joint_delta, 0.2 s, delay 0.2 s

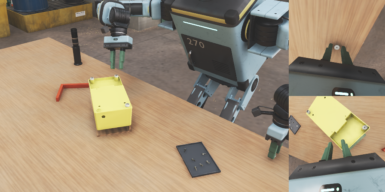R joints 115 58 -79 128 -104 69 -131, 488 -172 171, 40 34 -85, 43 -89 -15, 28. L joints 108 93 -96 122 -100 74 -60, 348 463 19, -1 0 -100, -100 -1 1, 28. Torso joints 353. Base. Camera 1160 668 656, -61 -61 -51, -71 70 0

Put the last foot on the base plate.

R471504560483534348640500 L494497496496495492500496 T501 B500500500
